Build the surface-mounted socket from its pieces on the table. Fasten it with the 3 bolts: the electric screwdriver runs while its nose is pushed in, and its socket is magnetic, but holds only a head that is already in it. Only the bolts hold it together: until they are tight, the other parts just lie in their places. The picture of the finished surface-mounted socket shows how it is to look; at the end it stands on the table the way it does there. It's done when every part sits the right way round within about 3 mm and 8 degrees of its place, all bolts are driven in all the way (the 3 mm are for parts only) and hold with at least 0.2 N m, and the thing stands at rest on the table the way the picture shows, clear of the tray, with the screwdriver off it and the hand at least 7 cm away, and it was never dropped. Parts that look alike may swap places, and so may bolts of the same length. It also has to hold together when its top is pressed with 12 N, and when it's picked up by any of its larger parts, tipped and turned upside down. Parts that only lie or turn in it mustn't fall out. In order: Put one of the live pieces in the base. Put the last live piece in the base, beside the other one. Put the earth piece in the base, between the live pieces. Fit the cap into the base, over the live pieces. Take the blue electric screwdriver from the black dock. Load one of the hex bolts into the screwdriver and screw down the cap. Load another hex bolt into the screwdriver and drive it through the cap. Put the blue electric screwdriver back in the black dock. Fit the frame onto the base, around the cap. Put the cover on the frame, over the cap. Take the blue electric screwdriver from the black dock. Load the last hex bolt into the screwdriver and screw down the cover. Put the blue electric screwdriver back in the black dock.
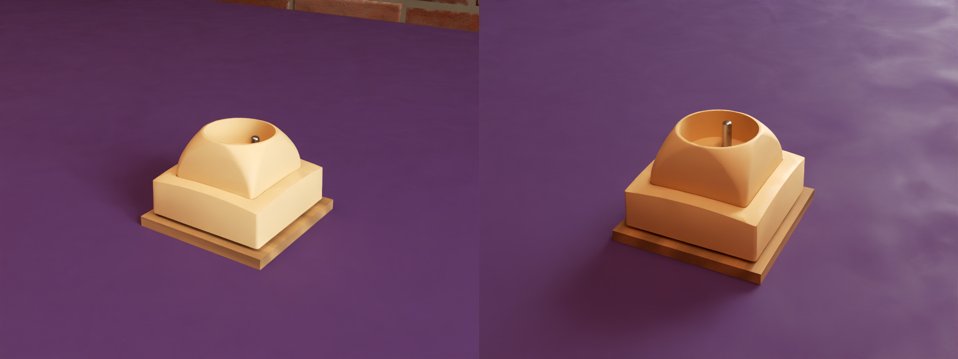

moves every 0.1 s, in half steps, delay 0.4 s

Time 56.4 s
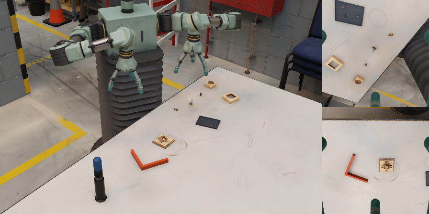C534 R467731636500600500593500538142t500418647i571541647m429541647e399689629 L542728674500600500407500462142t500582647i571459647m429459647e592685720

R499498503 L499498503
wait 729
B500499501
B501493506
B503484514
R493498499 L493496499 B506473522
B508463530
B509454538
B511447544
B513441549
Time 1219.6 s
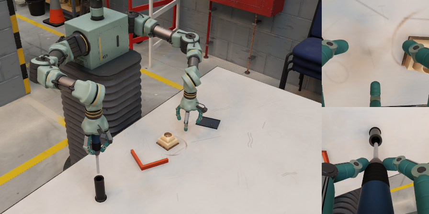C534 R446736529499600497400499506024t500481645i517511645m482511645e392680577 L539780634499600500472500404085t500550647i544475647m456475647e540708704

Rt499516492 L549502533500592500500t500492496i492505494m508505495
Rt499516492 L547502534498592501500t500509499i508496493m493496493
Rt499516492 L549502533500594500500t500515498i507496496m493496496
Rt499516492 L549502533500594500500t500507494
Rt499516492 L550502535499592498500t500496492i496502499m503502499
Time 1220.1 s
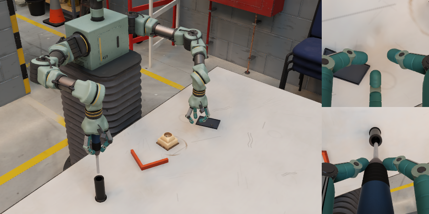C534 R446736529499600497400499506024t500481645i517511645m482511645e392680577 L551781641500600501416500445025t500525642i515491640m484491640e544706709

Rt499516492 L550504535499590498500t500490494
Rt499516492 L547512534500582500500t500491497m505502500
Rt499516492 L546526533500568500500t500491499i496502500m504502500
Rt499516492 L541540529500550500500t500497499i499501499m501501499
Rt499516492 L533552525500530500500t500496498i493504496m507504496
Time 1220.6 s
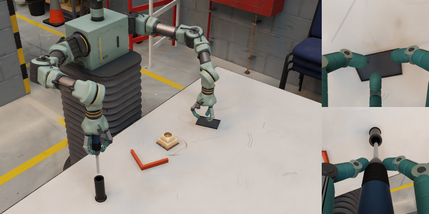C534 R446736529499600497400499506024t500481645i517511645m482511645e392680577 L562783647500600501401500513032t500531635i518490633m482490633e546704714

Rt499516492 L522552518t500491495i487508491m514508490
Rt499515492 L510542510t500486492i482511486m519510485
Rt499515492 L502526506t500488493m515508488
Rt499515493 Lt500493497i489504493m511504493
Rt499516493 L498502504t500502505i506494506m494494506
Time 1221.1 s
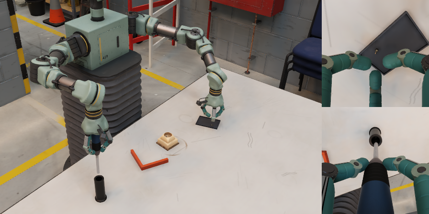C534 R446736529499600497400499506024t500481645i517511645m482511645e392680577 L572789654500600500418500557017t500520632i512493631m487493632e547708717

Rt499516493 Lt500503505m494494505
Rt499516492
Rt499516492
Rt499516492
Rt499516492
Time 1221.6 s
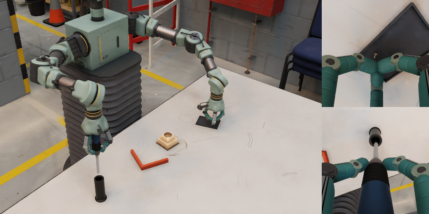C534 R446736529499600497400499506024t500481645i517510645m482511645e392680577 L573795655500600501419499558000t500511629i506499628m494499628e546712716

Rt499516492
Rt499516492
Rt499516492
Rt499516492
Rt499516492
Rt499516492
Rt499516492
Rt499516492
Rt499516492
Rt499516492
Rt499516492
Rt499516492
Rt499516492
Rt499516492
Rt499516492
Rt499516492 L498500504
Rt499516492 L501504504
Rt499516492 L501510504499498498500
Rt499516492 L501514504
Rt499516492 L501514504
Rt499516492 L501512504498498501500
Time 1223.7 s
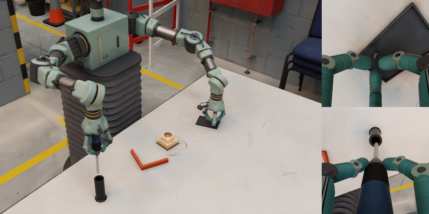C534 R446736529499600497400499506024t500481645i517511645m482511645e392680577 L573796655500600501419500558012t500514633i512493633m488494632e546712716

Rt499516492i474489484
Rt499516492
Rt499516492
Rt499516492
Rt499516492
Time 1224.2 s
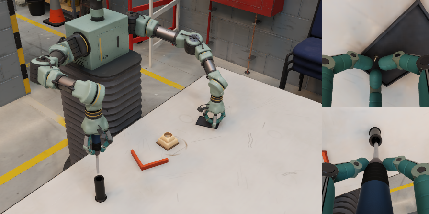C534 R446736529499600497400499506024t500481645i517511645m482511645e392680577 L574799655500600500418500558012t500514633i512493633m488494632e546714715

Rt499516492
Rt499516492
Rt499516492
Rt499516492
Rt499516492
Rt499516492
Rt499516492
Rt499516492
Rt499516492
Rt499516492
Rt499516492
Rt499516492
Rt499516492 L499498506
Rt499516492 L499500506502500499500
Rt499516492 L499502506
Rt499516492 L498506504
Rt499516492 L498508504
Rt499516492 L498508501
Rt499516492 L498496504
Rt499516492
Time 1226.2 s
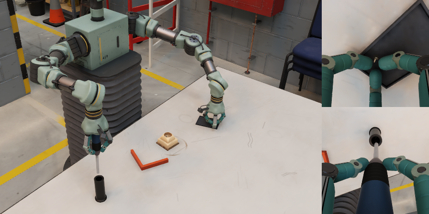C534 R446736529499600497400499506024t500481645i517511645m482511645e392680577 L574800655500600501418500557012t500514633i512493633m488494632e546715715

Rt499516492
Rt499516492 Li501499501
Rt499516492
Rt499516492
Rt499516492
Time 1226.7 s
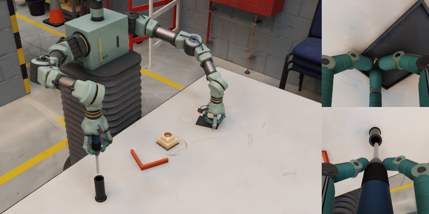C534 R446736529499600497400499506024t500481645i517511645m482511645e392680577 L574800655500600500418500557011t500514633i511494632m488494632e545715715

Rt499516492 Lt500495500i496502500m504502500
Rt499516492 Li496503500
Rt499516492 Lt500495500i495503500m504502500
Rt499516492 Lt500495500i495503500m504502500
Rt499516492 L498500504t500500499i499500500m504502500
Rt499516492 L498502504t500501500m504502500
Rt499516492 L498506504t500496497i495503495m504503496
